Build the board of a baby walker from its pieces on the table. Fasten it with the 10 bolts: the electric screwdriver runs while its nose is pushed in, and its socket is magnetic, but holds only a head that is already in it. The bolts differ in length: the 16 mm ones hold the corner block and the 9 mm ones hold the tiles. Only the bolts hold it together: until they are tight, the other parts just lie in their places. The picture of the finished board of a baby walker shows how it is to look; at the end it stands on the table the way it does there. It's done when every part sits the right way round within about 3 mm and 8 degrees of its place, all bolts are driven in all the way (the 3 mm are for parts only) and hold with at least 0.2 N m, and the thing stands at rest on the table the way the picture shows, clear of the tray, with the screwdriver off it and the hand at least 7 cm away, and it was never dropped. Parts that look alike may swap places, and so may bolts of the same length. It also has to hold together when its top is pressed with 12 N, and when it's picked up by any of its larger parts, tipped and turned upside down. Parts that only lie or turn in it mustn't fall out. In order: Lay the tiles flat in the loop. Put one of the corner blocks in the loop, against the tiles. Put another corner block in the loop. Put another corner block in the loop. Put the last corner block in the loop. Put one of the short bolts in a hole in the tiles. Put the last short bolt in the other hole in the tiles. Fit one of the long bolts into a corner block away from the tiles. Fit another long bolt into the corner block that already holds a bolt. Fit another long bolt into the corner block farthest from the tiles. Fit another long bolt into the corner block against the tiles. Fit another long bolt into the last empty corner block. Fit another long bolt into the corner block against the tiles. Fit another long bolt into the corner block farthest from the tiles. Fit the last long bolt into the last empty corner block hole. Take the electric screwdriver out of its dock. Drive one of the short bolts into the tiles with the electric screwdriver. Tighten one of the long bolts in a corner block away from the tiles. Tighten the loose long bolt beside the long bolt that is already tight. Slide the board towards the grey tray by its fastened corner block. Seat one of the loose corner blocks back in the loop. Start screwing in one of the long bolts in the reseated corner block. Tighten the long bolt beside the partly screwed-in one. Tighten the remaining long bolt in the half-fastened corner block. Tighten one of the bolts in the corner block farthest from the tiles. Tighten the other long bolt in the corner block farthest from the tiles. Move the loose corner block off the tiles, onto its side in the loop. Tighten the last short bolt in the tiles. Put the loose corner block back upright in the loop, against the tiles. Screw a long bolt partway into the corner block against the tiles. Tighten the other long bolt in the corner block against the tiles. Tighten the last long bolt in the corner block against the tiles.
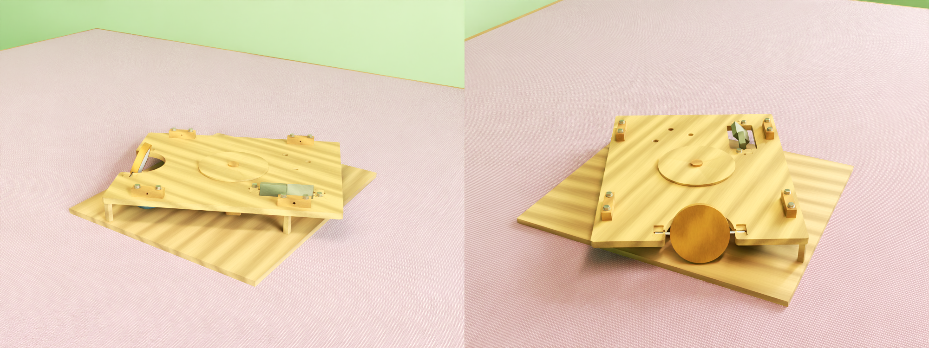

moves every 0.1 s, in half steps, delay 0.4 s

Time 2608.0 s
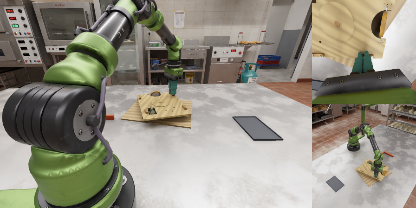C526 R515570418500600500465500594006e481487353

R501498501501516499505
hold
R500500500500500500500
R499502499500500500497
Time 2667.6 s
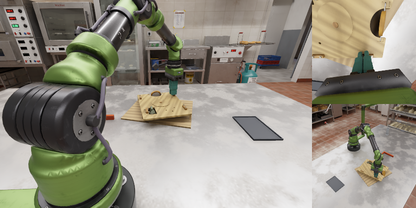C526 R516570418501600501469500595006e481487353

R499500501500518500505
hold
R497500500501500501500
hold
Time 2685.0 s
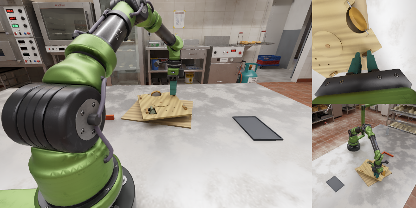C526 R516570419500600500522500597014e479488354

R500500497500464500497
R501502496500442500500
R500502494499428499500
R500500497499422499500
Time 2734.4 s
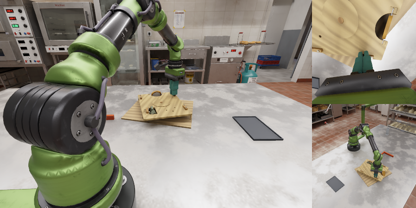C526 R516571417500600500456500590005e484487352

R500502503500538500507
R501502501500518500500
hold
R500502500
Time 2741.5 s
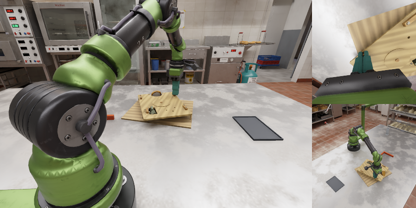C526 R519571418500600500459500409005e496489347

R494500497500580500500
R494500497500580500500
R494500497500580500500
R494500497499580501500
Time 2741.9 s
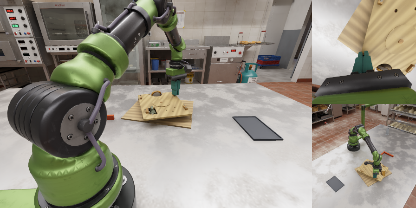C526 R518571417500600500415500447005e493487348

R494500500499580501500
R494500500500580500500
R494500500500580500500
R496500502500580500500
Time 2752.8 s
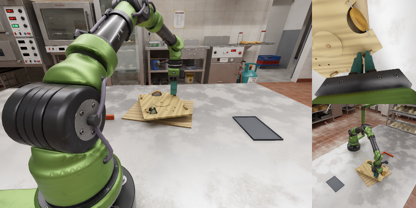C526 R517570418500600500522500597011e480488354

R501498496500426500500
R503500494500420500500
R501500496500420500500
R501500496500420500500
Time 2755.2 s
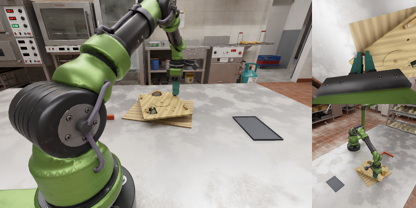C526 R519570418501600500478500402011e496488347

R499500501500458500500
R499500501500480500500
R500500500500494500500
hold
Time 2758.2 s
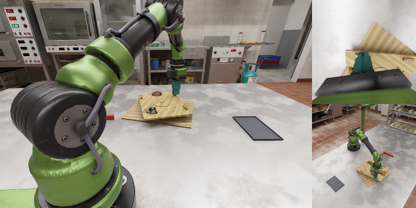C526 R519571419500600500546500411005e500491347

R500500494500576500500
R498500496500578500500
R498500496500580500500
R498500496500580500500
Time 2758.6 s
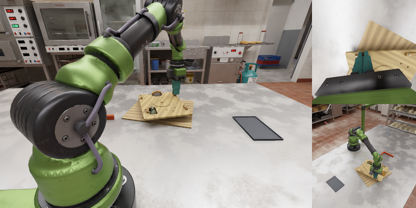C526 R519571419500600500527500404005e499490347

R497500494500580500500
R497500494500580500500
R496500496500580500500
R496500496499580501500
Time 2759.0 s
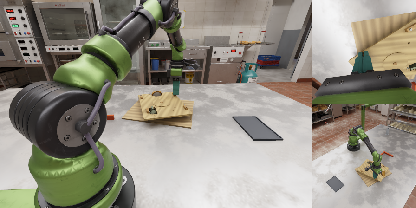C526 R519571418500600500471500404005e497489347

R496500496499580501500
R494502497499580501500
R496502499500580500500
R494502500500580500500
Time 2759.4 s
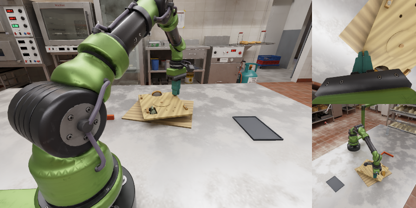C526 R519571417501600501422501437005e494487348

R494502500500580500500
R494502500500580500500
R496500502501580501500
R494500503501580501500
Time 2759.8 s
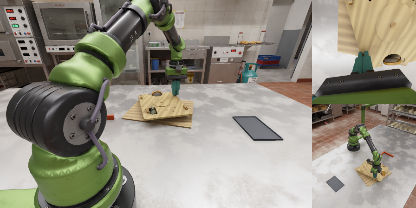C526 R518571417501600500400501491005e491486349

R496500504500580500500
R495500506500580500500
R496500507501580501500
R497502506501580501500
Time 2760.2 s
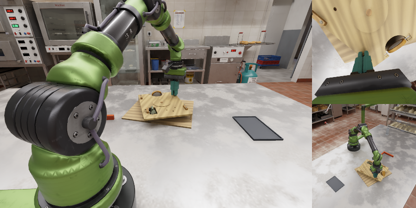C526 R517571417501600500412500548006e487486350

R499502504501580501500
R499502504500578500500
R499502504500568500500
R500502503501552499514e497502503
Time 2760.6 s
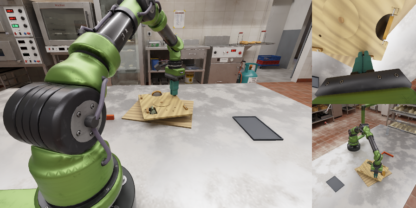C526 R517571418501600500454501589005e484487352

R500500503503530500506
R501500501501512501500
hold
R501500501500500500497
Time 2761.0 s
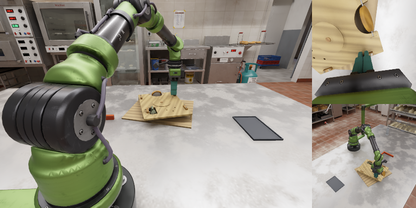C526 R516571418500600500508500600006e481489354

hold
hold
R501500499501488499497
R503500497501470499500
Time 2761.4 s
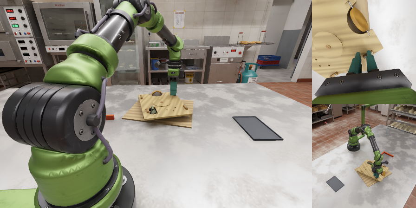C526 R516571419500600500522500597014e481488354

R501500496500450500500
R500500494497432500500
R500498494499424499500
R501498496500422500500
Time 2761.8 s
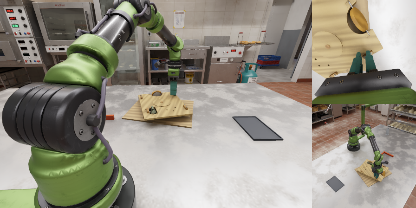C526 R516571419500600500519500598015e481488354

R503500497500420500500
R503500497500420500500
R501500499500420500500
R501500499500420500500
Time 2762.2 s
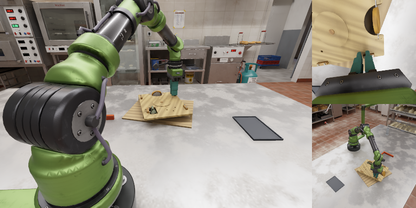C526 R517571418501600500481500598012e483487352

R503500497497420500500
R506500497499420499500
R504500498500420500500
R503498500500420500500
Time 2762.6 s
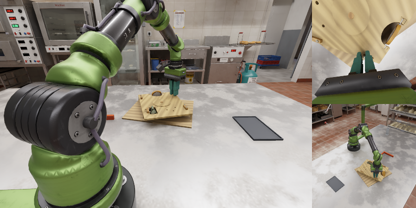C526 R517571417500600501425500566012e487486350

R504498501500420500500
R504500501500420500500
R506500503500420500500
R506500503499420499500
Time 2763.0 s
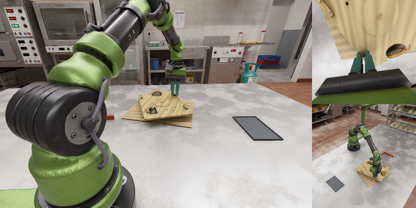C526 R518571417500600500401500513012e490486349

R504500501499420499500
R501500501500420500500
R503500503500420500500
R503500503500420500500
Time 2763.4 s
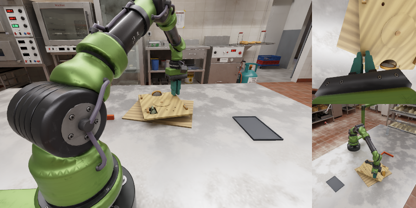C526 R519571417500600500411500455012e493487348

R500500506500420500500
R500500506500420500500
R499500504499420499500
R500500503499422499500
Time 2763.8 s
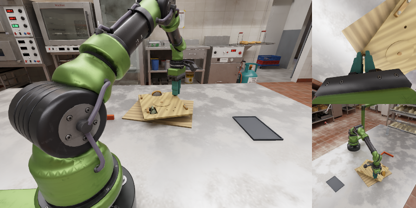C526 R519571417501600500451500413012e496488347

R500500503500432500500
R500500503500448500500
R500500503500470500500
R500500500500488500500
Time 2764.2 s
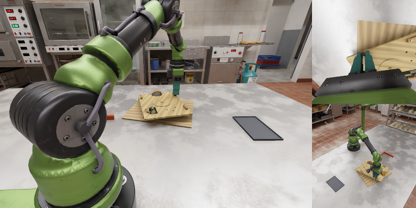C526 R519571418501600500508500400012e498490347

hold
hold
hold
hold
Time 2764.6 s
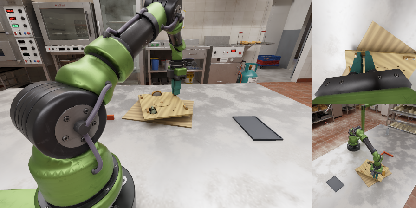C526 R519571419501600500545500411012e499491347

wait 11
R501500501
R502500504
R502500504500506500500
R501500501500516500500
R500500500500530500500
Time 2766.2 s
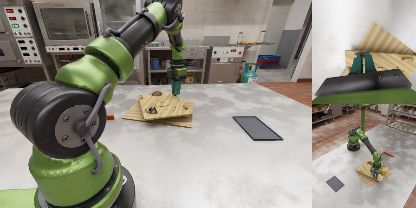C526 R519571419501600500546500411012e499491347

R500500497500544500500
R500500497500554500500
R501502496500558500500
R498500496500558500500
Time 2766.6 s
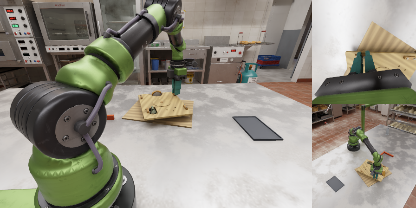C526 R520571419501600500538500408012e499491347

R498500496500558500500
R500498497501558501500
R501500496500558500500
R498500496500558500500
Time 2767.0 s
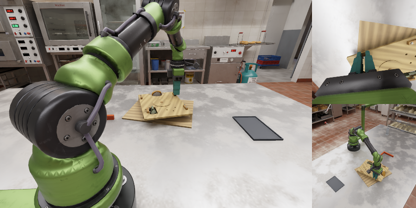C526 R520571419501600500500500400012e498490348

R497502497500558500500
R499500499500552500500e499498499
R499500499500542500500
R499498499500528500500
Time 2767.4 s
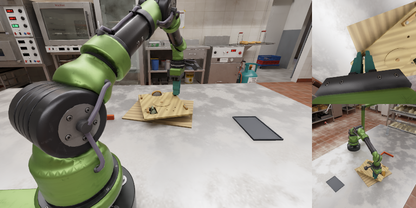C526 R520571418501600500458500409012e496489348

R496498504
R497500506
R499500504500500500500
R497500503
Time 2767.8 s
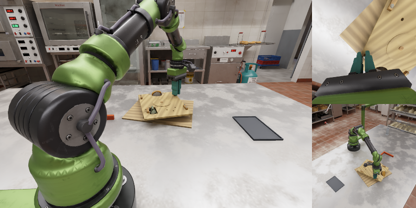C526 R519571417500600500429500429012e495488348

hold
R499500501
R499500501
hold
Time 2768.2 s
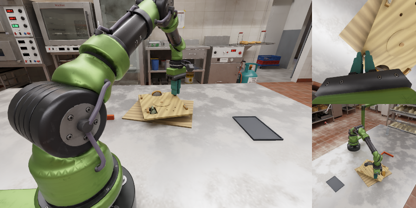C526 R519570418500600500427500431012e495489348

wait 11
R499500499
R497500500
R497500500
hold
hold
hold
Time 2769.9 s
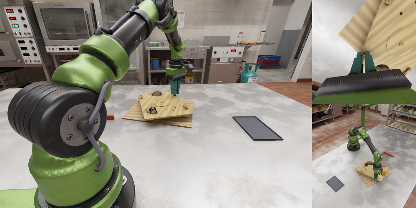C526 R518570419500600500427500431012e494489349

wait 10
R500502500
hold
hold
hold
hold
hold
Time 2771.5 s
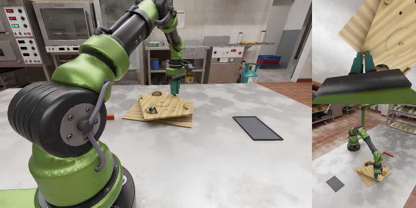C526 R518571419500600500427500431012e494489349

hold
hold
hold
hold
hold
hold
hold
hold
R500500500500500500488
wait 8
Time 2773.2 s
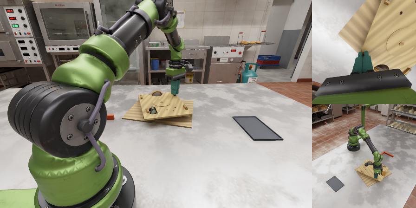C526 R518571419500600500427500431005e494489349

hold
hold
hold
hold
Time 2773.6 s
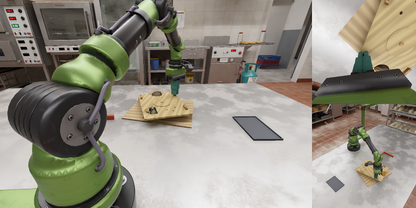C526 R518571419500600500427500431005e494489349

R500502497
R500504497
R500508497
R498512496
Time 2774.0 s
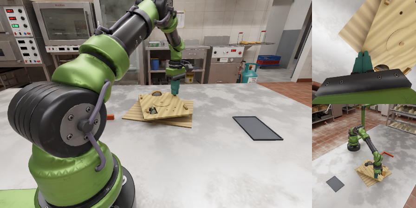C526 R518571419500600500427500431005e494489349

R498516496
R497520494
R497522494
R498524493
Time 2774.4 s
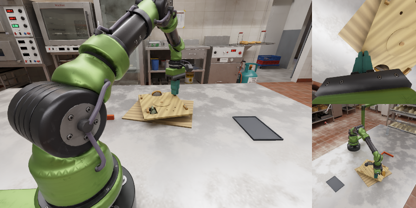C526 R518571419501600500428501431005e494489349

R498526493
R497528492
hold
hold
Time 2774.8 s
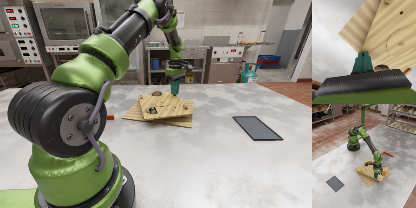C526 R518571419501600501427501431005e494488348

hold
hold
hold
hold
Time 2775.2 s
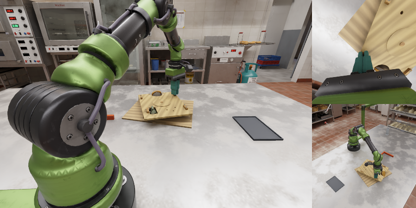C526 R518571419501600501427502431005e494488348

R497530492
R497532492
R497534492
hold
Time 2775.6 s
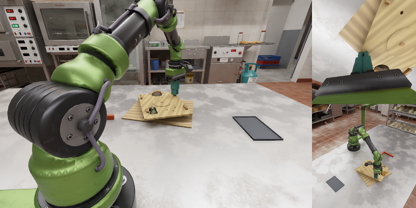C526 R518571419501600501427502431005e494488348

hold
hold
hold
hold
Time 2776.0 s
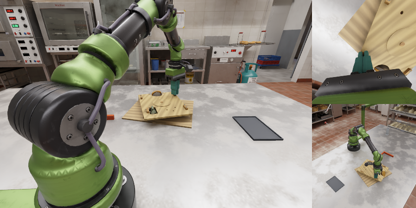C526 R518571419501600501427502431005e494488348

hold
R497534489496506502500
R497536489496516502500
R497536489497524503500
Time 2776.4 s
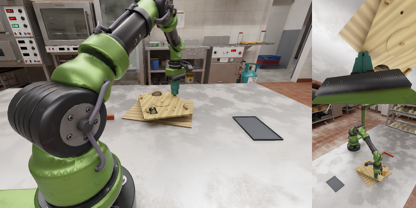C526 R518571419501600501427502431005e494488348

R497536489496528504500
R497536489494530503500
R497536489494532503500
R497536489496532502500
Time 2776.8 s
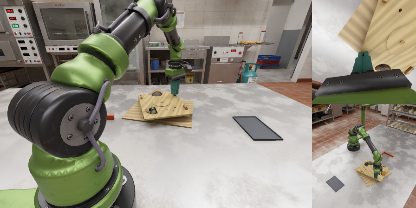C526 R518571419502600502423502437005e494488348

R497534489496530502500
R497534489494530503500
R495536490494530503500
R495536490496530502500
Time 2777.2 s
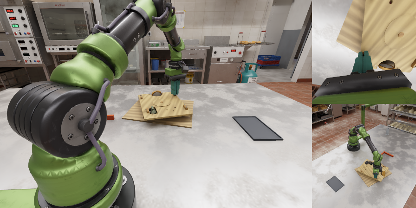C526 R518571419501600502411502454005e493487348

R497534492496530502500
R497534492494530503500
R498534490494530503500
R498536490496530502500
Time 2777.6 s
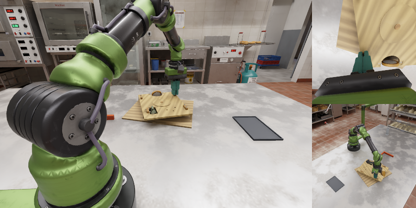C526 R518571419501600502404502474005e492487349

R498536490496530502500
R497536489496528502500
R497534489496530502500
R497534489496530502500
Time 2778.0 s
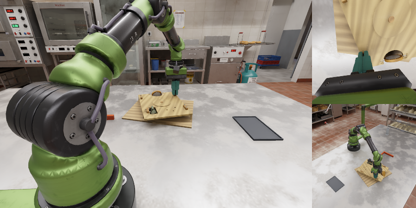C526 R518571419501600501400501494005e491487349

R498534490496532502500
R498534490496532502500
R498534490496530502500
R498534490496526502500
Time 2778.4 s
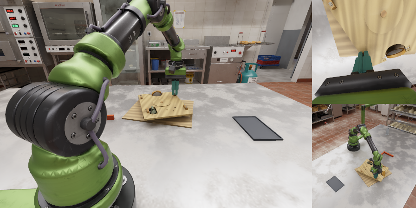C526 R518571419501600502401501514005e490487350

hold
hold
hold
hold
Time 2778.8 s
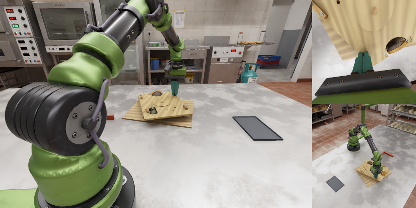C526 R518571418501600502406501534005e489487350

hold
R500532492
R498528493
R498522493
